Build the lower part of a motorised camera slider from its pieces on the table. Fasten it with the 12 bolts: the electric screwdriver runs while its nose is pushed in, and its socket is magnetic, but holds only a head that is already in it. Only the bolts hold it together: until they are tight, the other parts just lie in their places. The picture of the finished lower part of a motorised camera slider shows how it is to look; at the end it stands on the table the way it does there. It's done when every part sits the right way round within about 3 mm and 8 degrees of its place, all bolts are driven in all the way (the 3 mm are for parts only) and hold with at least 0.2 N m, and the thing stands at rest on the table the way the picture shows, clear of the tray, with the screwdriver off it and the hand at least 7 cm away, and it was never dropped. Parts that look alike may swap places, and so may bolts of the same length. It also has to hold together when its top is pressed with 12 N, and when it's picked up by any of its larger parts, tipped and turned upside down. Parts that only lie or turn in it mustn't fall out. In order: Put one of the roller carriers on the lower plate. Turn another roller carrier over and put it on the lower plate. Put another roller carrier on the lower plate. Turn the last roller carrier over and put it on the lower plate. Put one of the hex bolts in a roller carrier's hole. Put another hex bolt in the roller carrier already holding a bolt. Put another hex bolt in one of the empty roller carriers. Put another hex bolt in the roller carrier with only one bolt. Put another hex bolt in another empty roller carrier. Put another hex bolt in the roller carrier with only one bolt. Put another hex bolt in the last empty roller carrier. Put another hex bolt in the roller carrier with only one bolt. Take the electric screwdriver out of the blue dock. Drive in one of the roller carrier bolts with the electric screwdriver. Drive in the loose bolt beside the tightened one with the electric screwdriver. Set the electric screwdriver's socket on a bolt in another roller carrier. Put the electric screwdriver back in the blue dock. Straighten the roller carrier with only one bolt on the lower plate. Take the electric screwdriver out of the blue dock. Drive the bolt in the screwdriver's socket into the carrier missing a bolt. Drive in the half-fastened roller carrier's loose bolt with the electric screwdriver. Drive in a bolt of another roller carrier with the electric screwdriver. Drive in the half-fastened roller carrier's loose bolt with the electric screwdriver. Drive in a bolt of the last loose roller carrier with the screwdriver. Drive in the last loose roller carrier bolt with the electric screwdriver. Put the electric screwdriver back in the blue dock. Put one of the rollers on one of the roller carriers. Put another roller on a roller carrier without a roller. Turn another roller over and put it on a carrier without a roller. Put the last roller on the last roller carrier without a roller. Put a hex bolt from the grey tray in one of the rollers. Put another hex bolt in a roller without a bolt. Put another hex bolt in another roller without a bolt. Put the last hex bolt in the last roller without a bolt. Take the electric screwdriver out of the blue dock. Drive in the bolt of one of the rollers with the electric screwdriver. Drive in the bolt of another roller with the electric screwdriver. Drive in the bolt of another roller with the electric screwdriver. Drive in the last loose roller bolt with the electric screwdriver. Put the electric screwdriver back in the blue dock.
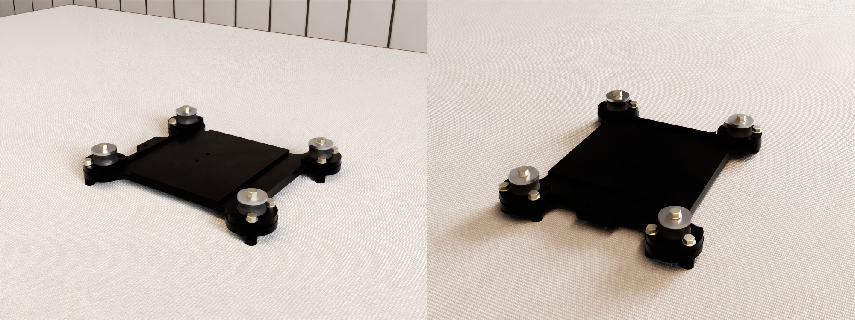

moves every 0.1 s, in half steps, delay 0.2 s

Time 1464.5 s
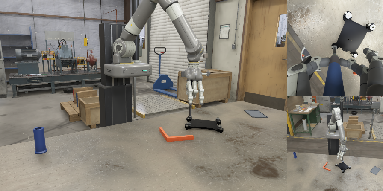C513 R569570547499600501506501400022t500474657i530594676m500520660r470594676e517423578

hold
R500506500
hold
R498506501
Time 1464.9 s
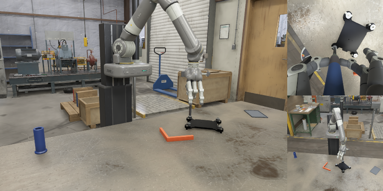C513 R569570547499600501506501400022t500474657i530594676m500520660r470594676e518423578

R498506501
hold
R500508500
hold
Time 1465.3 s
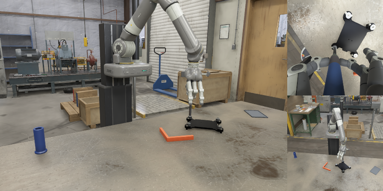C513 R569570547499600501506501400022t500474657i530594676m500520660r470594676e518423577

hold
hold
hold
hold
